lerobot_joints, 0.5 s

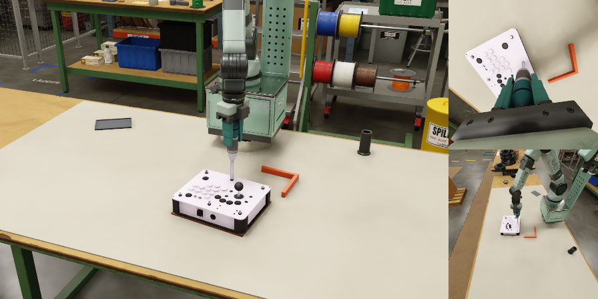R joints -11 29 6 120 -6 31 -47, 393 80 199, 0 -1 -100, -93 37 0, 33. Camera 1645 509 829, -84 -31 -45, -34 94 0
{"j1.pos": -11.0, "j2.pos": 29.2, "j3.pos": 6.0, "j4.pos": 120.2, "j5.pos": -6.5, "j6.pos": 30.9, "j7.pos": -46.8, "grip.pos": 35}

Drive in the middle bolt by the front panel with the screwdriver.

{"j1.pos": -10.5, "j2.pos": 29.9, "j3.pos": 6.2, "j4.pos": 120.2, "j5.pos": -6.3, "j6.pos": 30.2, "j7.pos": -47.3, "grip.pos": 0}
